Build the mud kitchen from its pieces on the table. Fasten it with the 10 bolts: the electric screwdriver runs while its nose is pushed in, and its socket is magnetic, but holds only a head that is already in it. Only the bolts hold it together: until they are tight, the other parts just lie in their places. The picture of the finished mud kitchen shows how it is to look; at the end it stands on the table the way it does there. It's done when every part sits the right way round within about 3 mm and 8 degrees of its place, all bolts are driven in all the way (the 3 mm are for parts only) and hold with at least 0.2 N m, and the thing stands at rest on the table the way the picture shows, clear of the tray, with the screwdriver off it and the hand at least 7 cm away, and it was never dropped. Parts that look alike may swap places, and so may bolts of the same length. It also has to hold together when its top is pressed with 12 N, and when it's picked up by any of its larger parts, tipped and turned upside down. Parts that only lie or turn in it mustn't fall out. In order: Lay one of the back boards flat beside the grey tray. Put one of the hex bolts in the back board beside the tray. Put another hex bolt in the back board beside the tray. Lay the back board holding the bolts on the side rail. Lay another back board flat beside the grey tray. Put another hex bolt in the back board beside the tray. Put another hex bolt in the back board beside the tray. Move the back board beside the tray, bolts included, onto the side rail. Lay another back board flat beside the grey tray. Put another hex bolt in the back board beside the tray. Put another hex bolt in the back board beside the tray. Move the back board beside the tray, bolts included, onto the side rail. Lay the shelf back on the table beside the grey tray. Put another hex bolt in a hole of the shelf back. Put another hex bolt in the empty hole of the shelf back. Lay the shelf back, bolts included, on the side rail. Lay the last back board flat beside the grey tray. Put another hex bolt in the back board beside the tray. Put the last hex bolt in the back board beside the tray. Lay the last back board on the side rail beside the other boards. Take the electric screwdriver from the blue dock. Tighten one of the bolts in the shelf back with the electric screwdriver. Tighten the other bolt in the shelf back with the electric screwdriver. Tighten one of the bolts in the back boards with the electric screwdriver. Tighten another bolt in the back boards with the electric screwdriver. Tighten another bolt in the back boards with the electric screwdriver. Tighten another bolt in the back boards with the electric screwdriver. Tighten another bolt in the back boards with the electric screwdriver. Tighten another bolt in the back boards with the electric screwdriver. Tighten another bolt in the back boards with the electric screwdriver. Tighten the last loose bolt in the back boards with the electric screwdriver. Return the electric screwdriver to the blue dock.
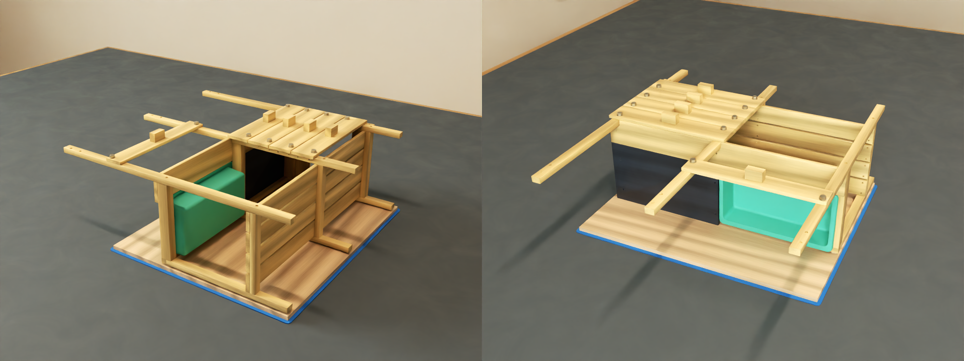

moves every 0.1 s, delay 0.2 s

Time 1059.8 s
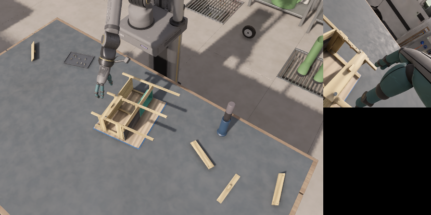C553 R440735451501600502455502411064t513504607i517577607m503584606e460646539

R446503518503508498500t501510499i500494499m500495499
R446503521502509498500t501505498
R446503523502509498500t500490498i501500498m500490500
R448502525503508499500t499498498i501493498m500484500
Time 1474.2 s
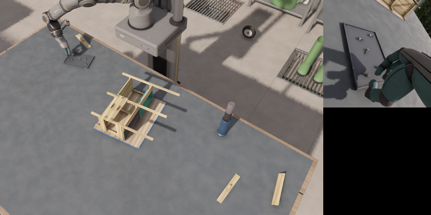C553 R369779551508600503547499412005t515527591i515552592m505537563e413688553

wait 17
R502501500
R506503500
R508505500
R509506500
R507506500
R505506500
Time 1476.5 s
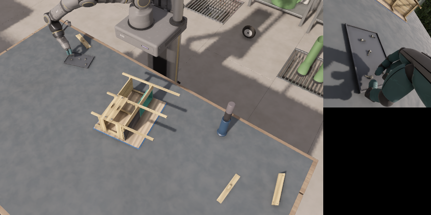C553 R371780551508600503547499412005t515527591i515552592m505537563e413688552

R502505500
R500503500
R499502500
R499502500
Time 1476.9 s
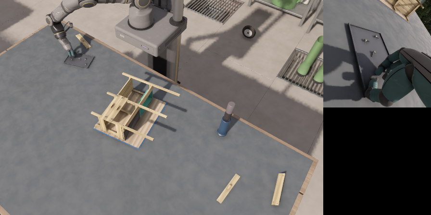C553 R373782551508600503547499411005t515527591i515552592m505537563e414688552

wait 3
Rt499499500
hold
hold
Ri500499500
Rt500503499i500497499m500500499
Rt500505498i500495498m500500497
Rt500506497i501494497
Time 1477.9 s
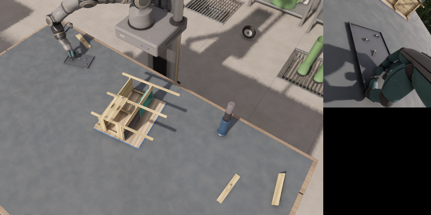C553 R373783551508600503546499411004t515527590i515552592m505537563e413689552

Rt500505498m500500497
Rm500500497
Rt500503500i500498500
Ri500498500m500500497
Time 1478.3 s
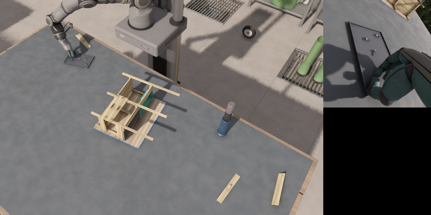C553 R373783551508600503547499411000t515532588i516546589m505536559e413689552

Rt500503500i500497500
Ri501496499m500500497
hold
Rt500499501i500501501m500500498
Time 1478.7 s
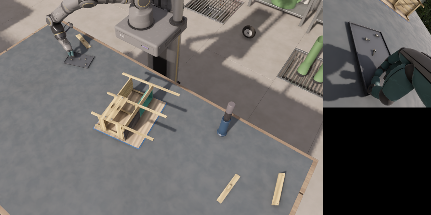C553 R373783551508600503547499411000t515533589i516545590m505537556e413689552

R501500500t500498501i499502501m500500501
Rt500501500i499500500m500500504
Rt500503499i500497499m500500503
Ri501496498
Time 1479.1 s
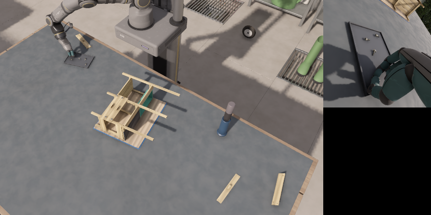C553 R373783551508600503547499411000t515533590i516545591m505537554e413689552

Ri500497499m500501499
Rt500503499
Rt501504498i501496498m500501498
hold
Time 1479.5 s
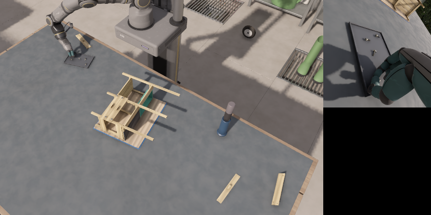C553 R373783551508600503547499411000t515534589i516545591m505537557e413689552

Rt501505498i501495498m500500498
R500499499t500504498i500496498
R500496499i500497498m500500498
R500493499t500503498
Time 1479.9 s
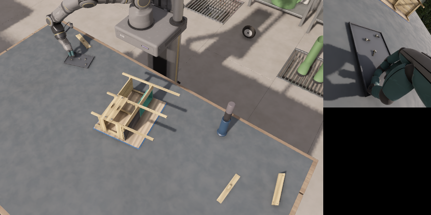C553 R373783551508600503547499411000t515534590i516545591m505538555e413689552

R500491500t500503499
R500492500i500498499m500500501
hold
hold
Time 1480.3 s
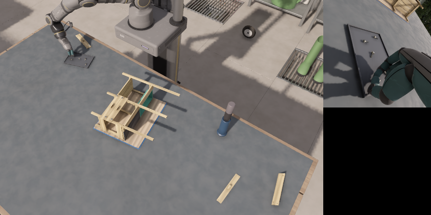C553 R373781551508600503547499411000t515534590i516545591m506538553e414687551

Rt500502499m500500501
hold
hold
Rm500500501
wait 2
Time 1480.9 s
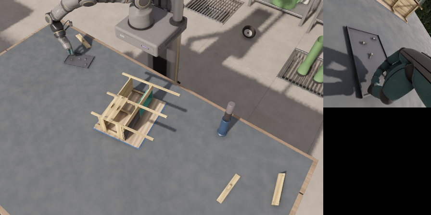C553 R373780551508600503547499411000t515534590i516545591m506537554e414686551

R500499500
hold
R500499501500501500500
R499498504500504500500
R497496509500508500500
R495493516500512500500
R493492521500516500500
